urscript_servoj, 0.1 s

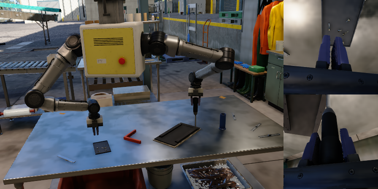R joints 32 75 -69 110 73 -74 35, 306 -434 205, -26 0 -97, 0 -100 0, 35. L joints -39 36 -49 128 -13 -78 81, 18 167 109, 4 2 -100, 36 -93 -1, 8. Torso joints 541. Base. Camera -1382 -432 819, 93 20 -31, 19 -98 -5
servoj([0.5500, 1.3063, -1.2020, 1.9135, 1.2678, -1.2919, 0.6167]) # right
rq_move(161) # right
servoj([-0.6820, 0.6230, -0.8507, 2.2350, -0.2354, -1.3582, 1.4081]) # left
rq_move(234) # left
set_torso([0.541])
set_base([0.000, 0.000, 0.0000])

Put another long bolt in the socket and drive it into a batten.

servoj([0.5448, 1.3059, -1.2043, 1.9109, 1.2618, -1.2818, 0.6174]) # right
rq_move(255) # right
servoj([-0.6827, 0.6241, -0.8504, 2.2360, -0.2353, -1.3580, 1.4084]) # left
rq_move(231) # left
set_base([0.000, 0.000, 0.0004])
